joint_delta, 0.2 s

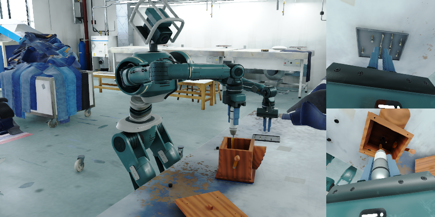R joints 103 33 -101 81 -79 88 -3, 535 -177 231, 0 0 -100, 76 -64 0, 32. L joints 66 45 -73 72 -106 84 -59, 541 328 58, 0 0 -100, -99 -12 0, 11. Torso joints 377. Base. Camera 1020 -1482 623, -52 82 -24, 85 53 -2

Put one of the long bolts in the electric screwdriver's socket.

R501500501501501501501469 L500502500504500501501503 B500500500
